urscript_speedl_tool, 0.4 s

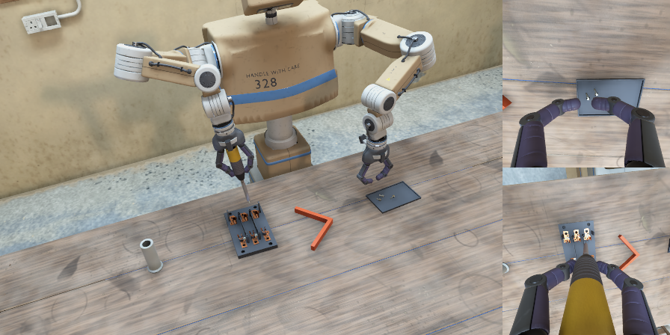R -133 807 1039, 13 99 0, 98 -13 12, 26, tips 0 -22 146, 0 21 146. L 290 959 1110, 1 100 1, 92 -1 40, 14, tips 0 15 130, 0 -15 130. Base. Camera 1025, -7 61 79, 99 12 0

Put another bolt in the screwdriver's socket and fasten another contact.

speedl(in_tool([-0.008, -0.032, 0.044, 0.19, 0.02, -0.16]), a=5) # right
rq_move(233) # right
set_thumb([0.000, 0.000, 0.000]) # right
set_index([0.000, 0.000, 0.000]) # right
speedl(in_tool([-0.038, 0.037, 0.020, 0.00, 0.01, -1.51]), a=5) # left
rq_move(226) # left
set_thumb([0.000, 0.000, 0.000]) # left
set_index([0.000, 0.000, 0.000]) # left
set_base([0.000, 0.000, 0.000])
